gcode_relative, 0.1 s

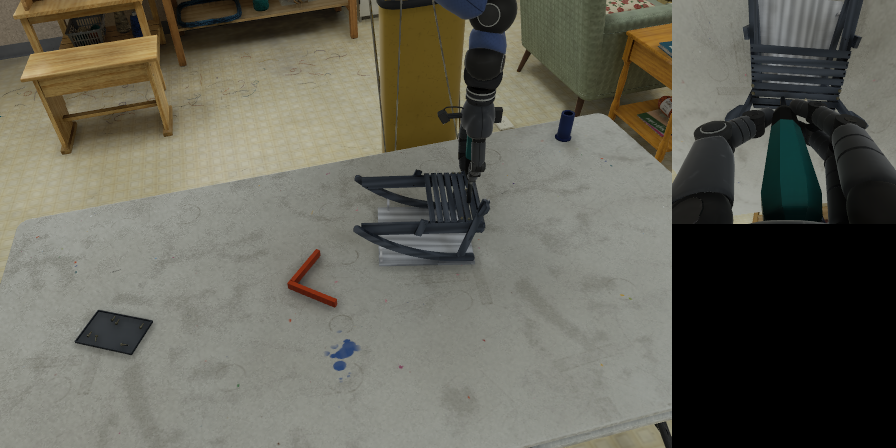R 867 -225 234, -2 -1 -100, -97 25 2, 18, tips 0 -23 176, 15 16 177, -15 18 177. Base. Camera 1865 -703 1038, -74 11 -66, 21 97 -7

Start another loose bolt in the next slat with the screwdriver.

G91 G1 X-0.3 Y0.2 Z-0.9 A0.0 B0.0 C0.0 S2.8
